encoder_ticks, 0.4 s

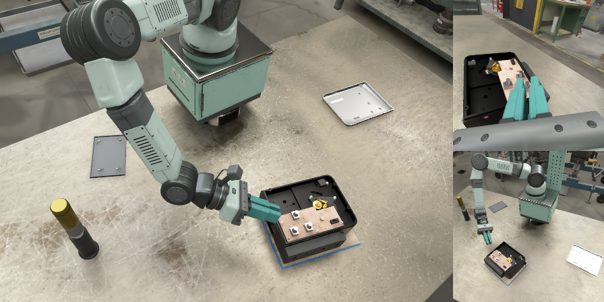R joints 69 70 33 109 69 45 -4, 467 -158 140, 66 69 -28, 75 -59 31, 10. Camera 662 -489 829, -46 40 -80, 57 82 8
2831,2843,2428,3291,2830,2561,2005,10

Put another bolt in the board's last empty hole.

2919,2684,2469,3367,2815,2458,1731,10
